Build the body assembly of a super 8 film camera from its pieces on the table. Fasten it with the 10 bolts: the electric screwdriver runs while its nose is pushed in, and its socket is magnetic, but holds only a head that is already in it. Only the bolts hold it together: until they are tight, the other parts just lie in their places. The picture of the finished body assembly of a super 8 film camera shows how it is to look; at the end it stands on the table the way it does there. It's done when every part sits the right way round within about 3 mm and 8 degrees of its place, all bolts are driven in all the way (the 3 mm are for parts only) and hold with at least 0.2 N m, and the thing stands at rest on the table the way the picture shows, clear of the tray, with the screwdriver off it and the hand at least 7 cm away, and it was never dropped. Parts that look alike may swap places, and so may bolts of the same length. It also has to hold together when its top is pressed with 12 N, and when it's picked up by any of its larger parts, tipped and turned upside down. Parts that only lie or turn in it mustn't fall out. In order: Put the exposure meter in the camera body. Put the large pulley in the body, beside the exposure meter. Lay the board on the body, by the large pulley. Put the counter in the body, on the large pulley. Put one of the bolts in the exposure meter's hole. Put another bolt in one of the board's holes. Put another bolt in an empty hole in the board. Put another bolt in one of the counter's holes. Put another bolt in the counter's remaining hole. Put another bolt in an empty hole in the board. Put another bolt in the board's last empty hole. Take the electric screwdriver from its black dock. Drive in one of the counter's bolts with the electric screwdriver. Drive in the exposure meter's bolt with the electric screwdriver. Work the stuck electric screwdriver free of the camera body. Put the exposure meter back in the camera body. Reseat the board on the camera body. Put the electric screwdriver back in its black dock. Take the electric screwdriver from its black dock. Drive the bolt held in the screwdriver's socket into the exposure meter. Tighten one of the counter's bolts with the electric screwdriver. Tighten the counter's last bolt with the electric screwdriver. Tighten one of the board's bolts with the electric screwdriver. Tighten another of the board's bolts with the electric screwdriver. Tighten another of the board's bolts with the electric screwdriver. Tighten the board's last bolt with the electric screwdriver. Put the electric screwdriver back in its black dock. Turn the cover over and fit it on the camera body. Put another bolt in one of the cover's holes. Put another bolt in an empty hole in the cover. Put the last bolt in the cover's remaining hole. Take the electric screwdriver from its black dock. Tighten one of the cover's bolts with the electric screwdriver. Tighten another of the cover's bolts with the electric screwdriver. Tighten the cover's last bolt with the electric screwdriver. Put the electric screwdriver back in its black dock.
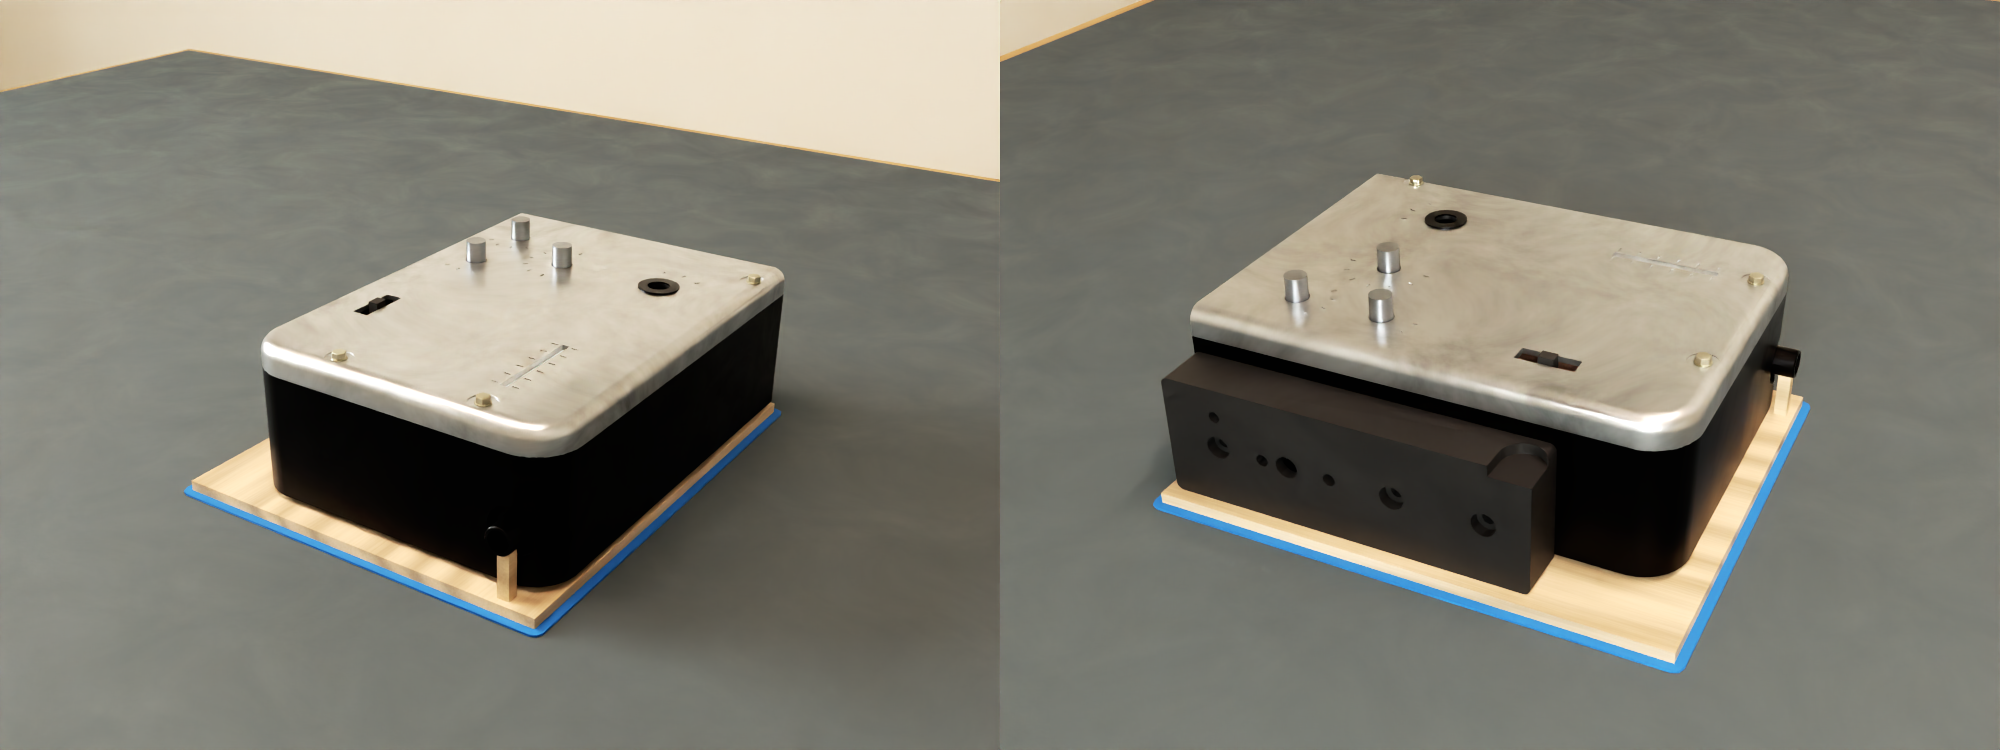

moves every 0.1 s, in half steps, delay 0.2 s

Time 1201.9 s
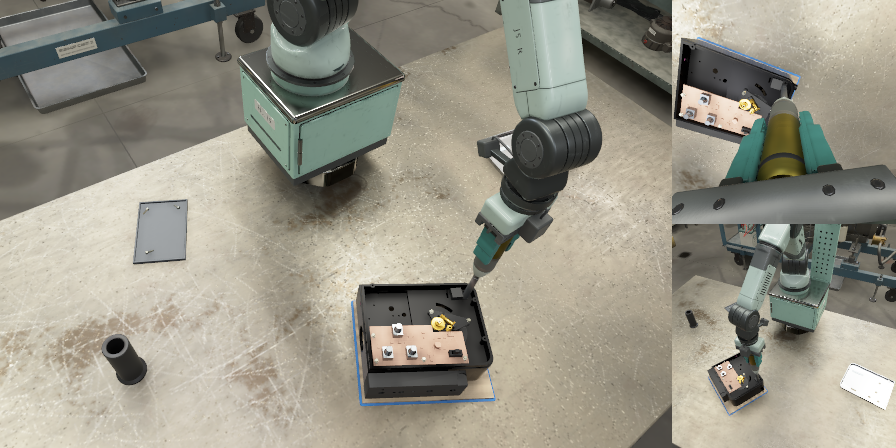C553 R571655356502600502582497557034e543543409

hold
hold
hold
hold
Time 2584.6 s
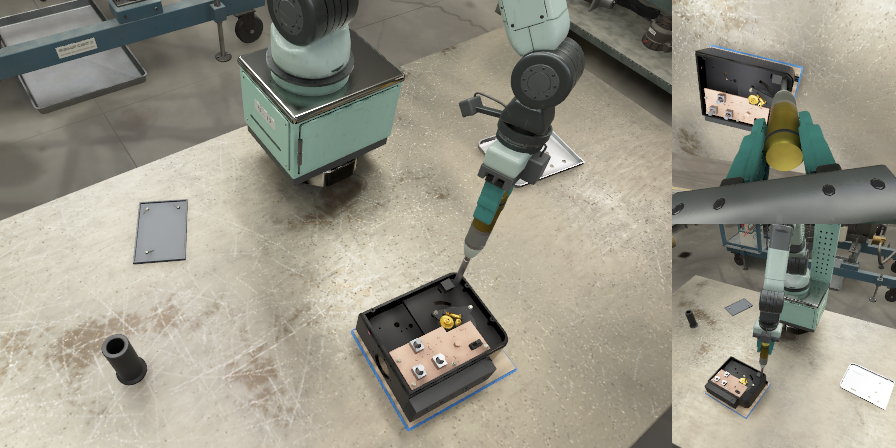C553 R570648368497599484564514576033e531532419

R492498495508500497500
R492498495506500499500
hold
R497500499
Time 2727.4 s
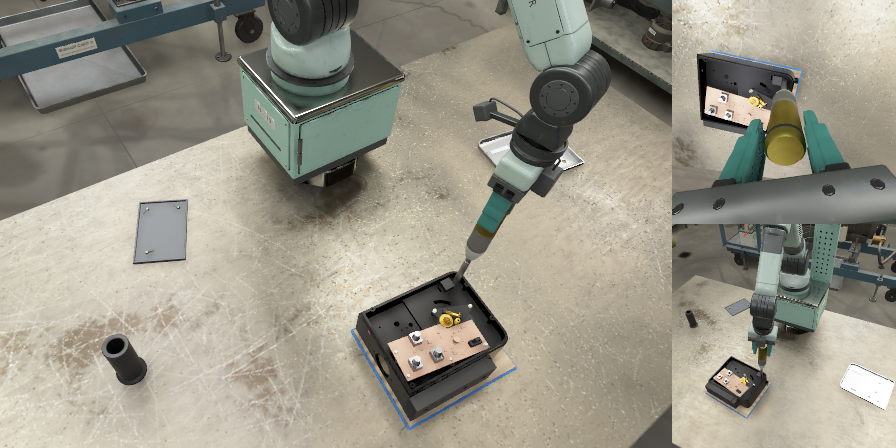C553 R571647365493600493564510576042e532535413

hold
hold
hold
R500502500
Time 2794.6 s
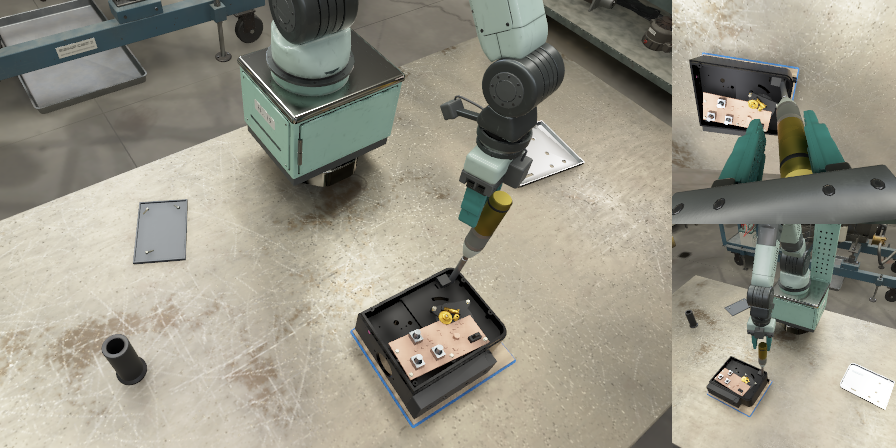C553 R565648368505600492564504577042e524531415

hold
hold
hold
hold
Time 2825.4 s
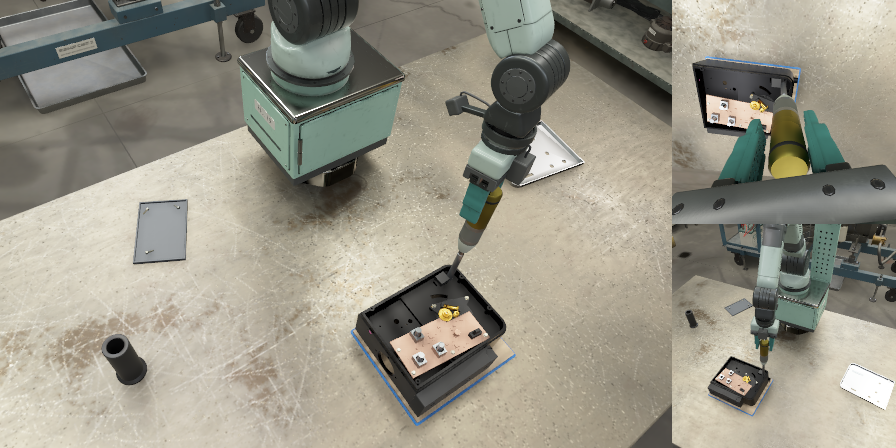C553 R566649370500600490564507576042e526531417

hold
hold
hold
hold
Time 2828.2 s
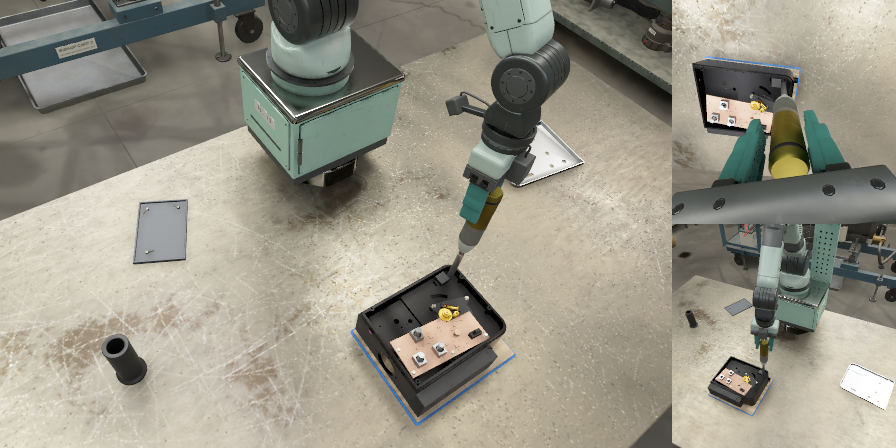C553 R566649370500600490564507576042e526531417

hold
hold
hold
hold
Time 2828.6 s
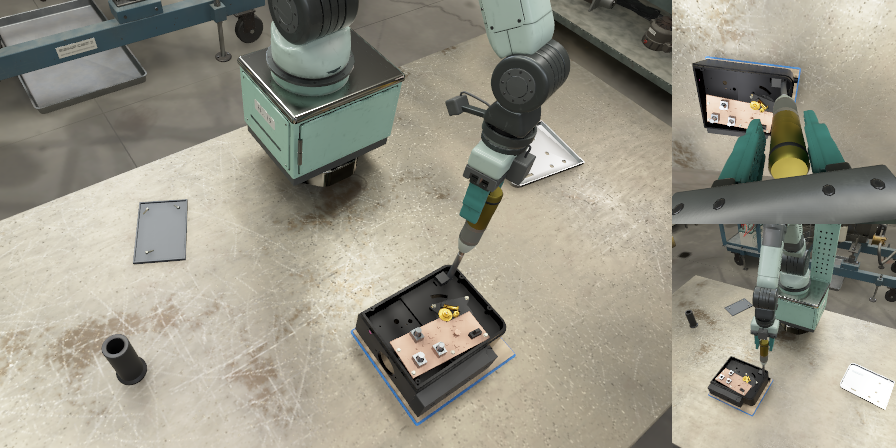C553 R566649370500600490564507576042e526531417

hold
hold
hold
hold
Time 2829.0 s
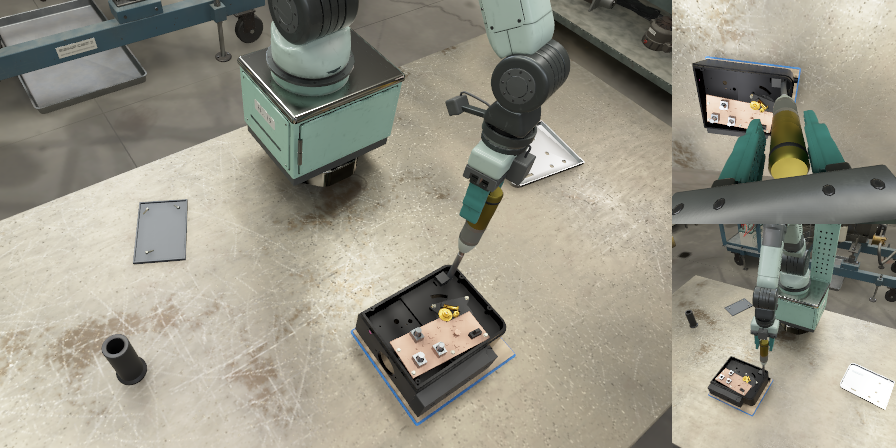C553 R566649370500600490564507576042e526531417

hold
hold
hold
hold
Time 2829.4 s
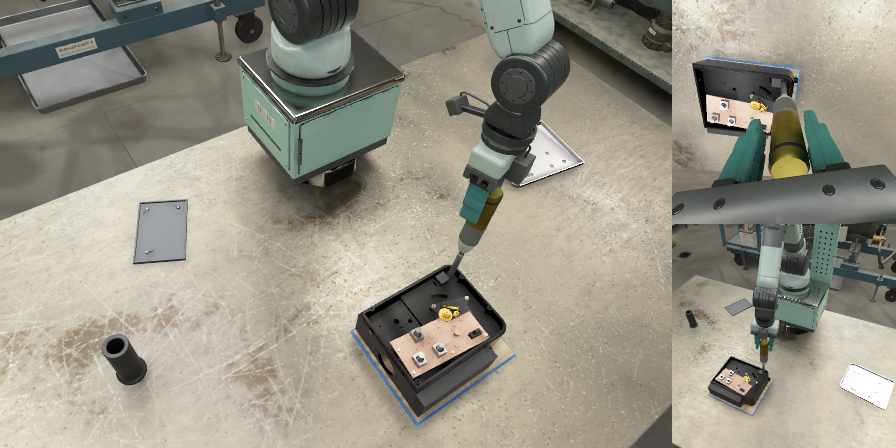C553 R566649370500600490564507576042e526531417

hold
hold
hold
hold
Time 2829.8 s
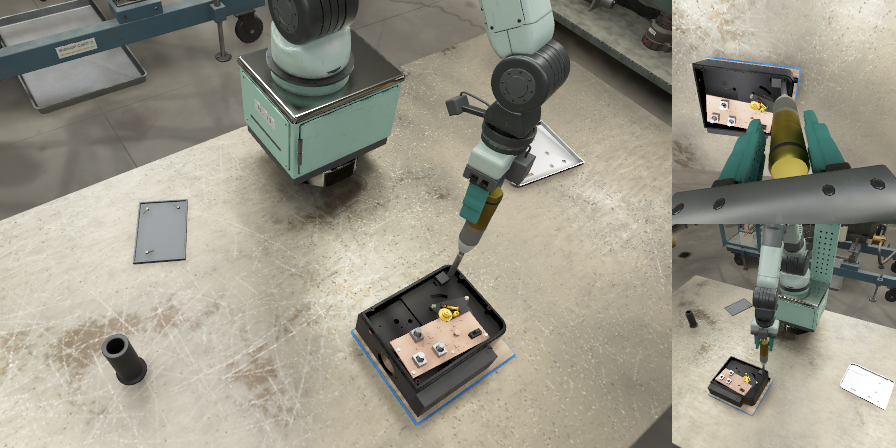C553 R566649370500600490564507576042e526531417

hold
hold
hold
hold
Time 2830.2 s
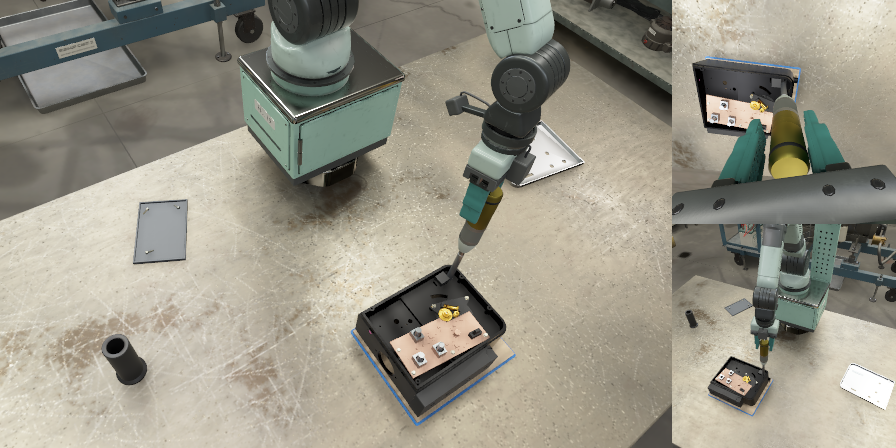C553 R566649370500600490564507576042e526531417

hold
hold
hold
hold
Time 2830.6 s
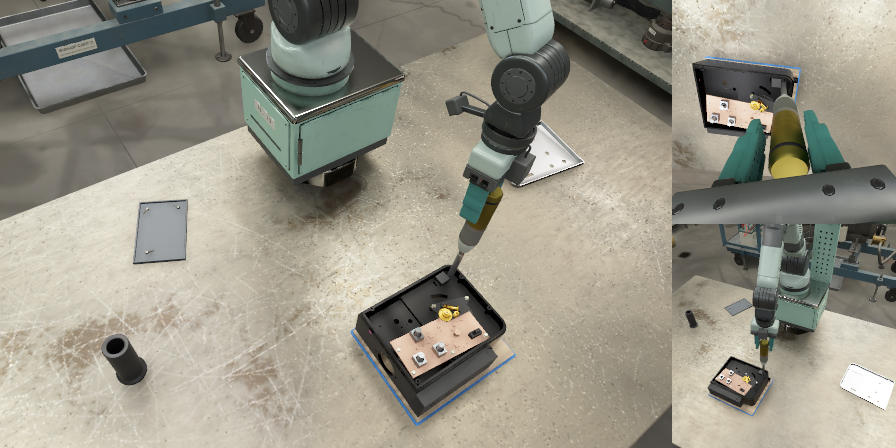C553 R566649370500600490564507576042e526531417

hold
hold
hold
hold
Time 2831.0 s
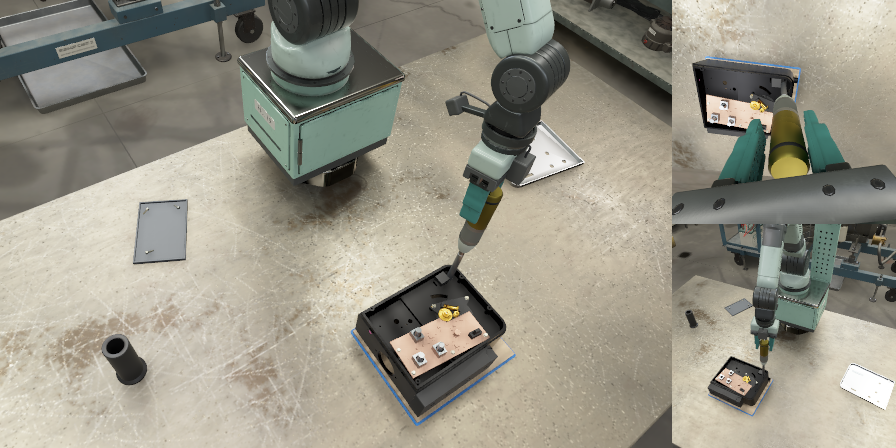C553 R566649370500600490564507576042e526531417

hold
hold
hold
hold
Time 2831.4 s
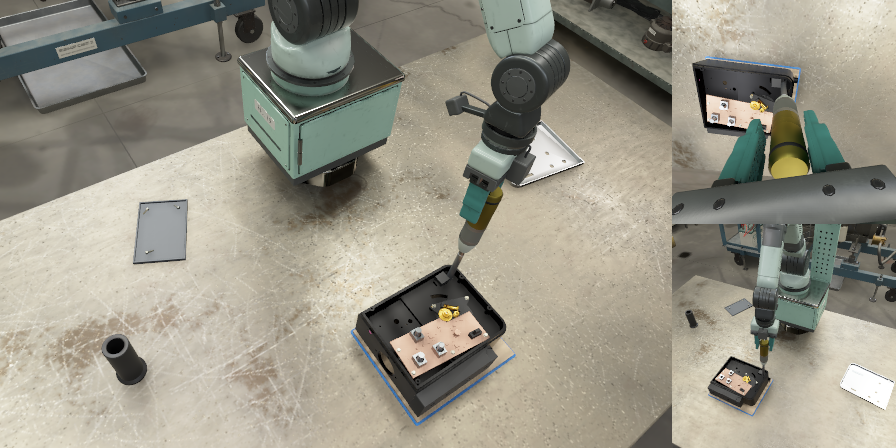C553 R566649370500600490564507576042e526531417

hold
hold
hold
hold
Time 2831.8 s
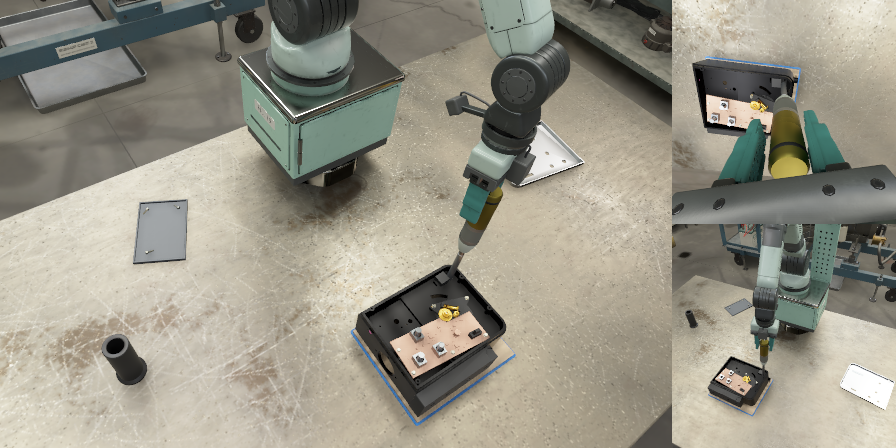C553 R566649370500600490564507576042e526531417

hold
hold
hold
hold
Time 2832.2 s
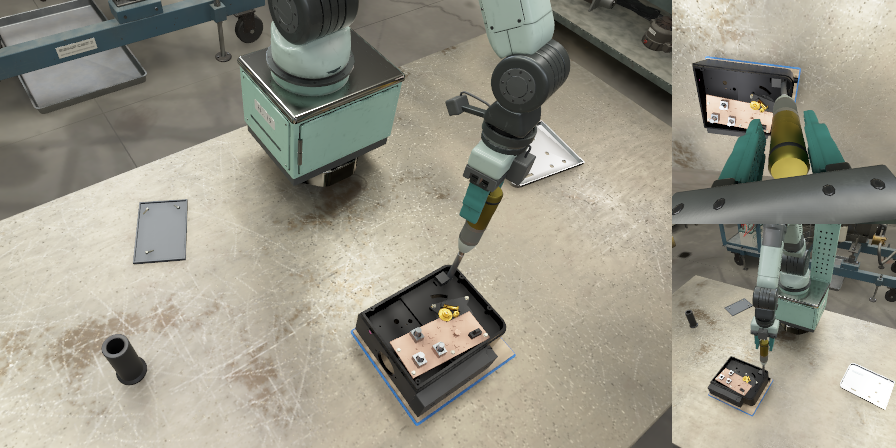C553 R566649370500600490564507576042e526531417

hold
hold
hold
hold
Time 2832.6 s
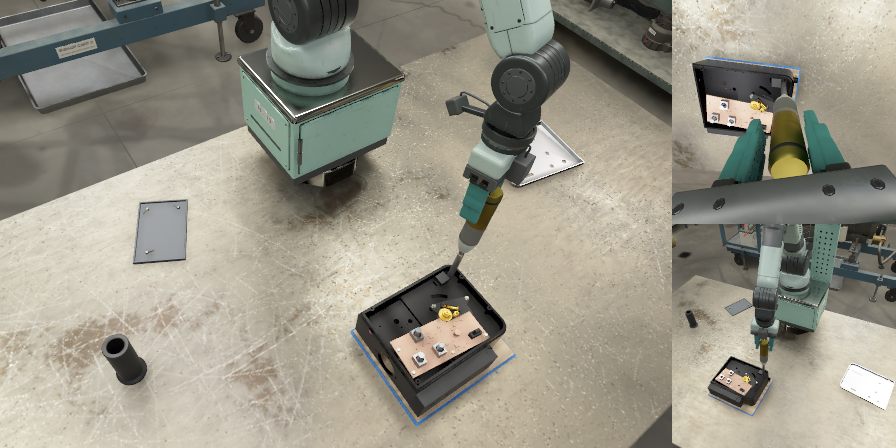C553 R566649370500600490564507576042e526531417

hold
hold
hold
hold
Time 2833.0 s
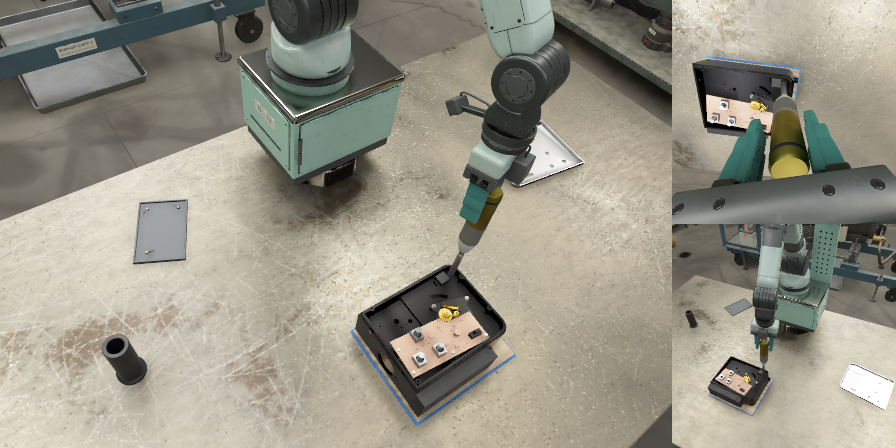C553 R566649370500600490564507576042e526531417

hold
hold
hold
hold
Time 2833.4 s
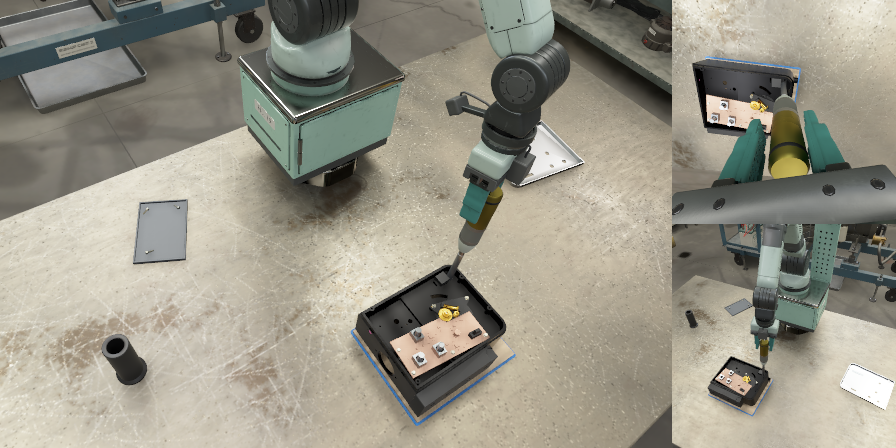C553 R566649370500600490564507576042e526531417

hold
hold
hold
hold
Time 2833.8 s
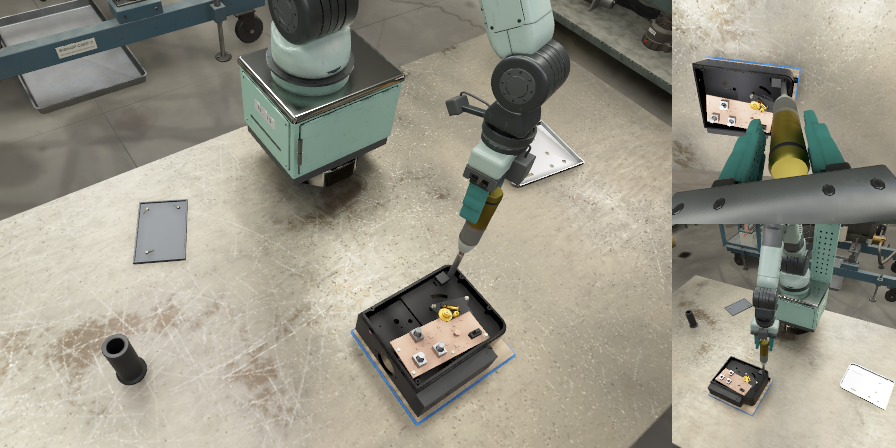C553 R566649370500600490564507576042e526531417

hold
hold
hold
hold
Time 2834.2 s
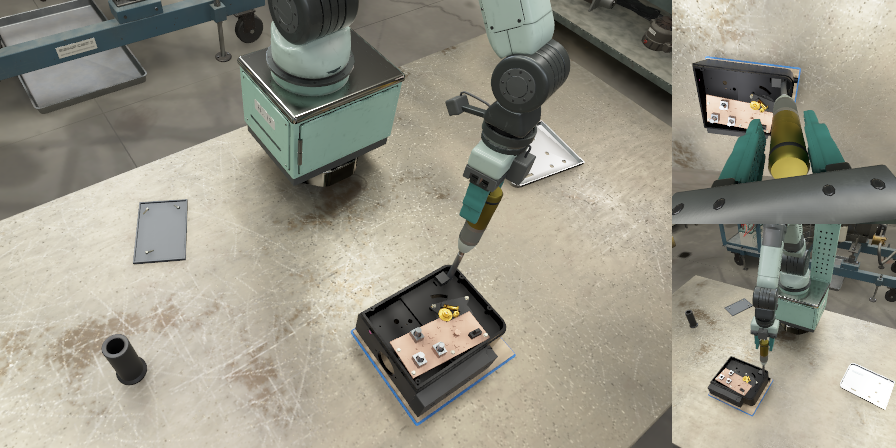C553 R566649370500600490564507576042e526531417

hold
hold
hold
hold
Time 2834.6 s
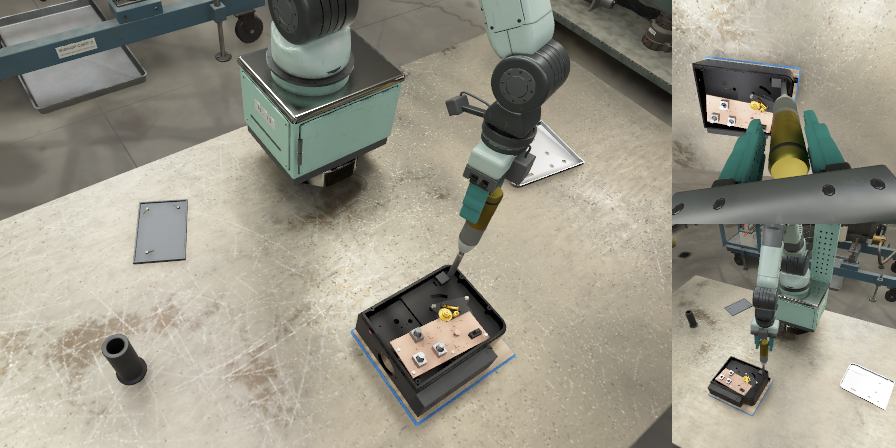C553 R566649370500600490564507576042e526531417

hold
hold
hold
hold
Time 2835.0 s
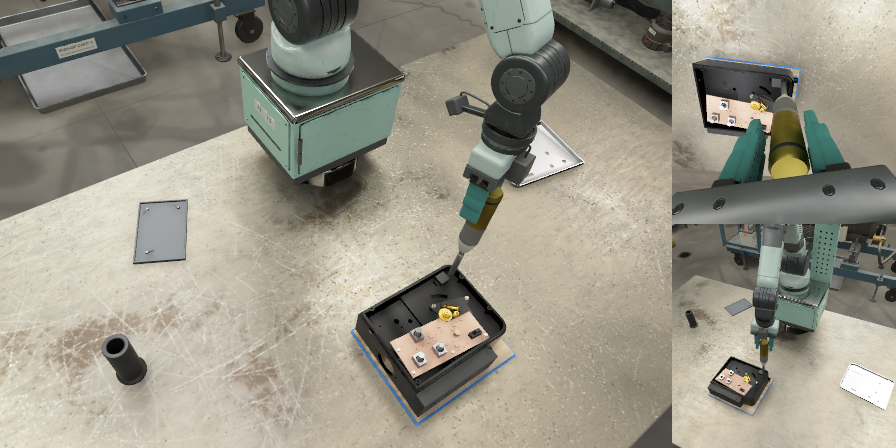C553 R566649370500600490564507576042e526531417

hold
hold
hold
hold
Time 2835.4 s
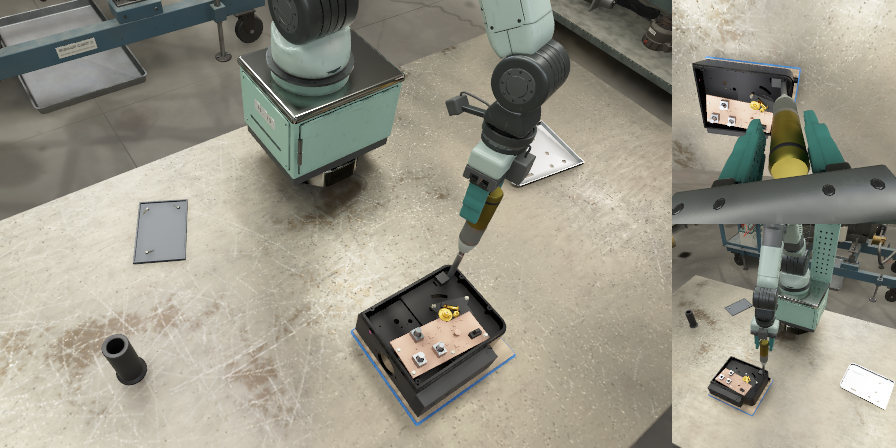C553 R566649370500600490564507576042e526531417

hold
hold
hold
hold
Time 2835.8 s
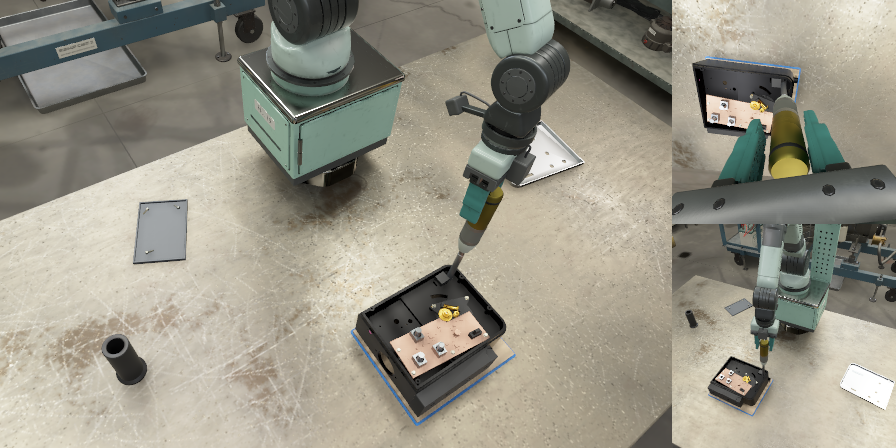C553 R566649370500600490564507576042e526531417

hold
hold
hold
hold
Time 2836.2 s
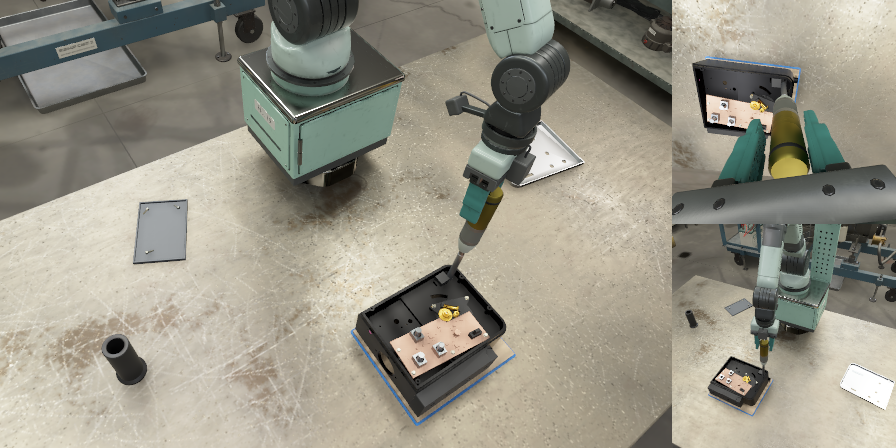C553 R566649370500600490564507576042e526531417

hold
hold
hold
hold
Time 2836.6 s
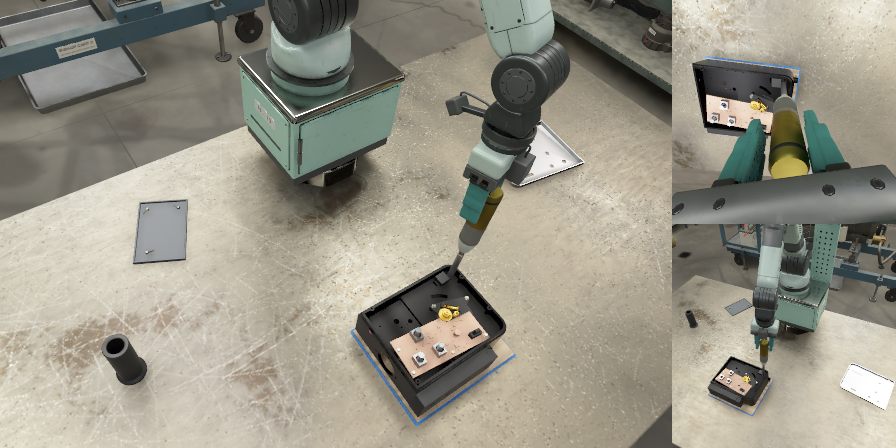C553 R566649370500600490564507576042e526531417

hold
hold
hold
hold
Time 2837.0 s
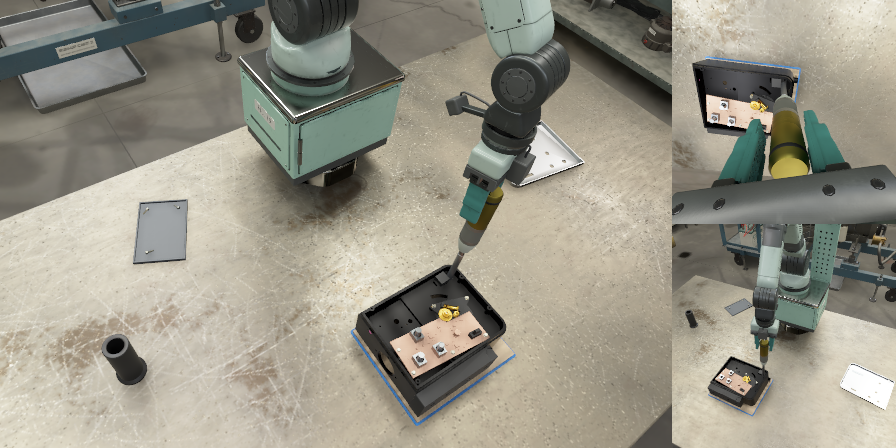C553 R566649370500600490564507576042e526531417

hold
hold
hold
hold
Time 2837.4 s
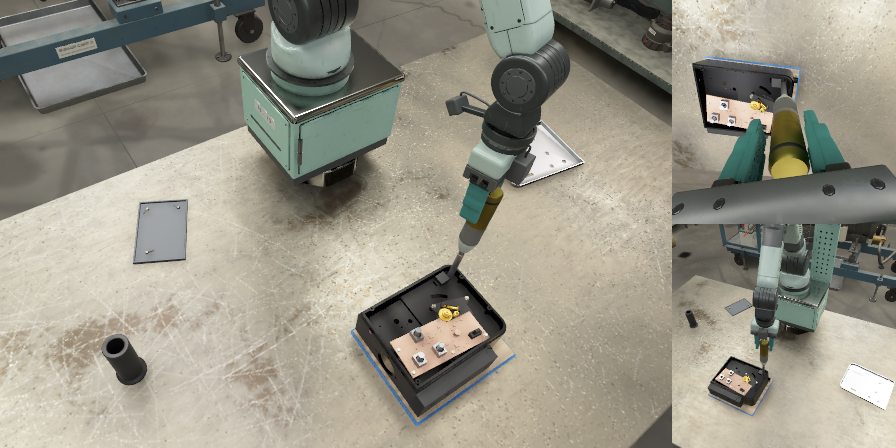C553 R566649370500600490564507576042e526531417

hold
hold
hold
hold
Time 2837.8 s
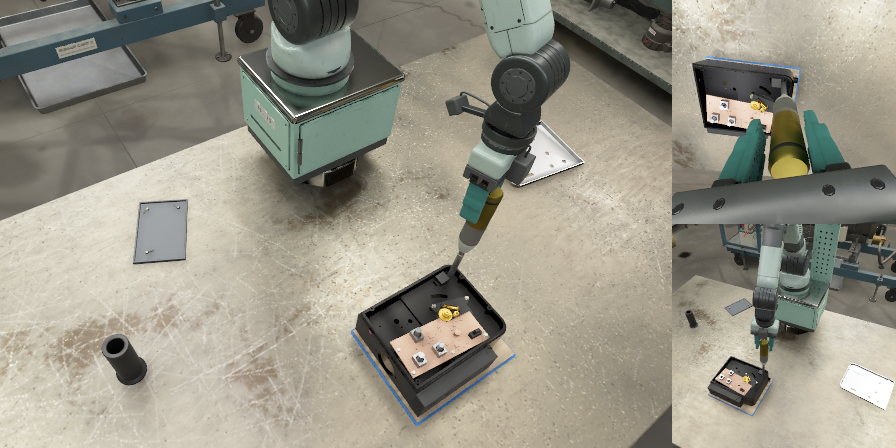C553 R566649370500600490564507576042e526531417

hold
hold
hold
hold
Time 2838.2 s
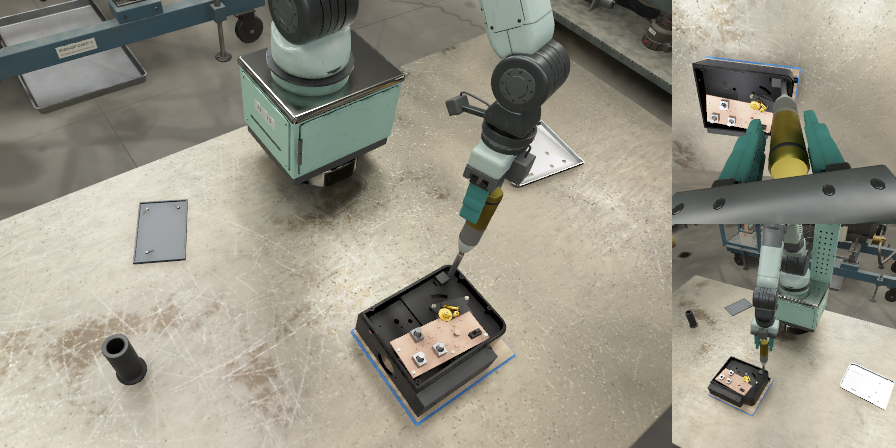C553 R566649370500600490564507576042e526531417

hold
hold
hold
hold
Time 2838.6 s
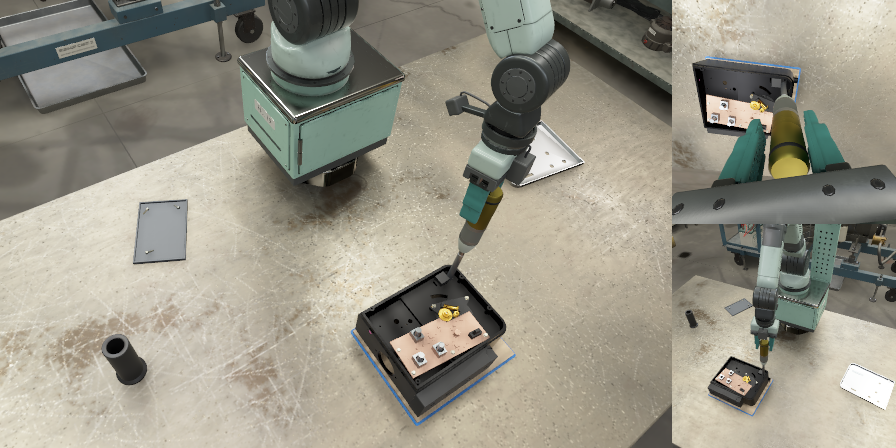C553 R566649370500600490564507576042e526531417

hold
hold
hold
hold
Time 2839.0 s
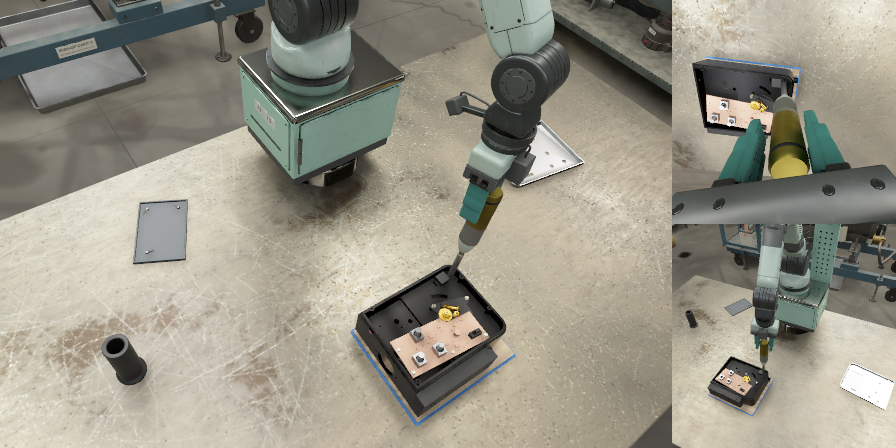C553 R566649370500600490564507576042e526531417

hold
hold
hold
hold
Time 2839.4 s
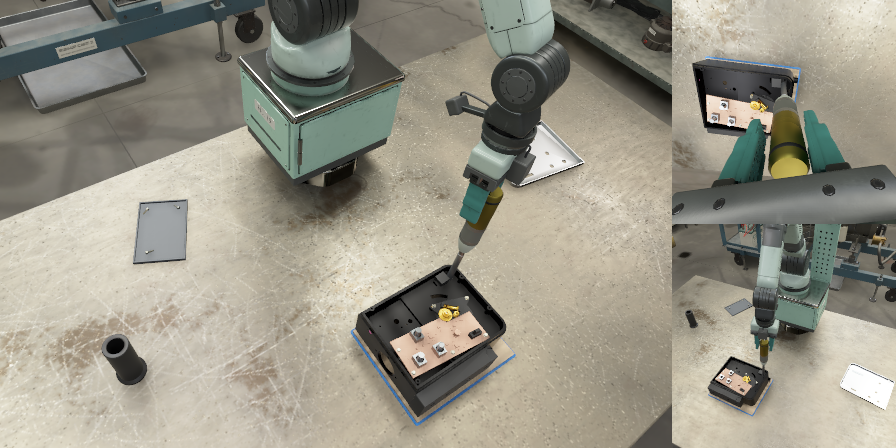C553 R566649370500600490564507576042e526531417

hold
hold
hold
hold
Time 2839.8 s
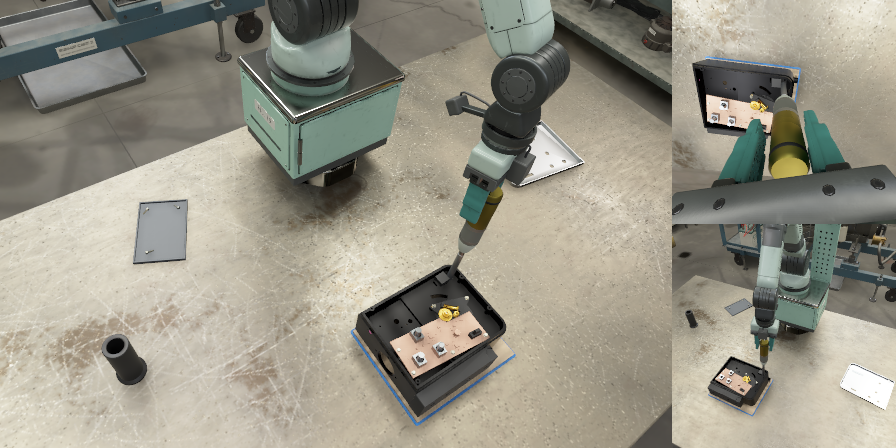C553 R566649370500600490564507576042e526531417

hold
hold
hold
hold
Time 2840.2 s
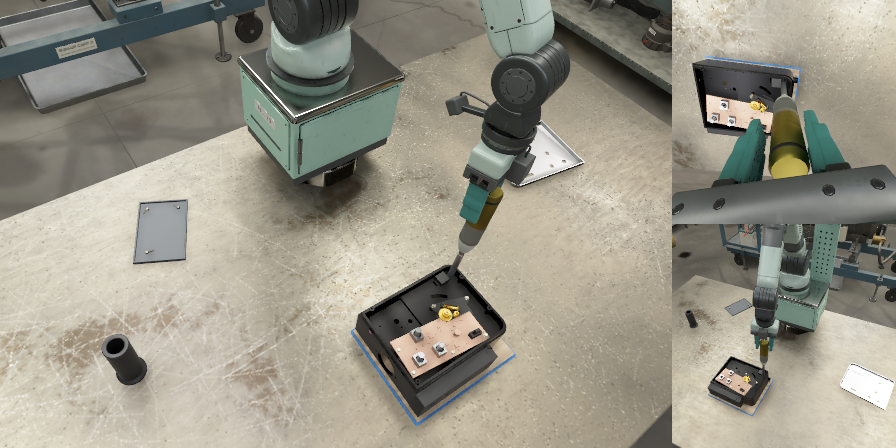C553 R566649370500600490564507576042e526531417

hold
hold
hold
hold
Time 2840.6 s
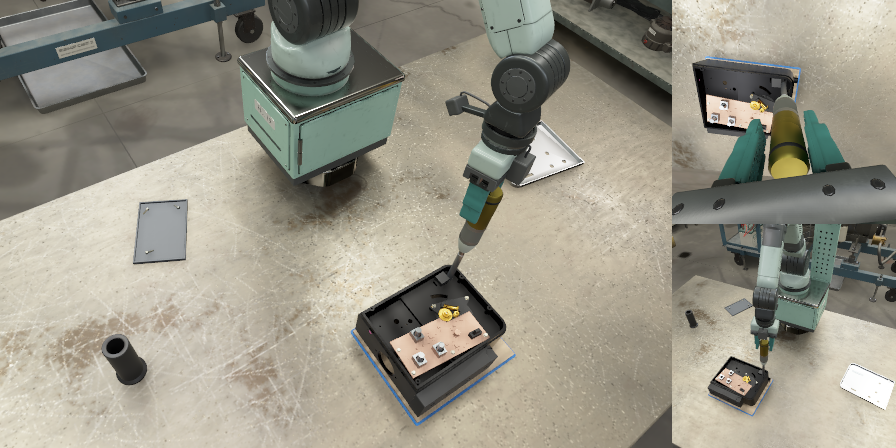C553 R566649370500600490564507576042e526531417

hold
hold
hold
hold
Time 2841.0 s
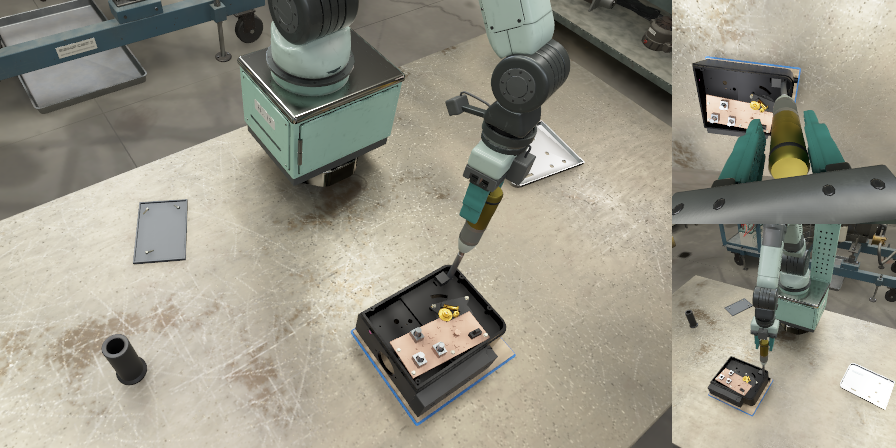C553 R566649370500600490564507576042e526531417

hold
hold
hold
hold
